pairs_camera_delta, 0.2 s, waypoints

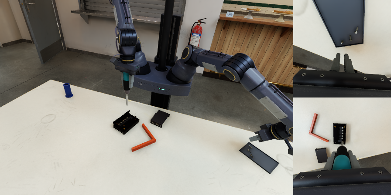R -96 -67 799, -7 83 56, -87 -33 37, 33. L 536 207 802, -19 45 87, -96 10 -26, 11. Base. Camera 1420, 6 -82 -57

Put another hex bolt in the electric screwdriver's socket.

R: position x=+0 y=-1 z=+0 grip=-33 | L: position x=+3 y=+4 z=+2 rotation rx=+0.0 ry=+0.1 rz=+0.0 | base forward=+0 left=+0 turn_left=+0.0
